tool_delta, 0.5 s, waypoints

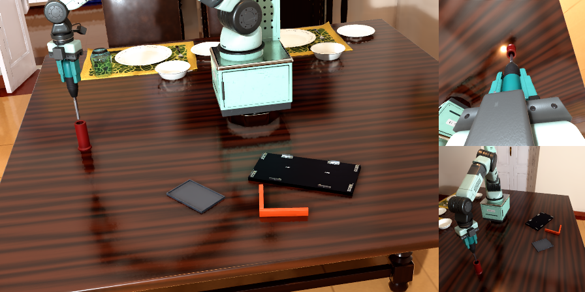R -523 688 1733, 0 100 0, -95 0 31, 35. Camera 947, -3 49 87, 100 6 0

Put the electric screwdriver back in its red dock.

R501499560500500500490
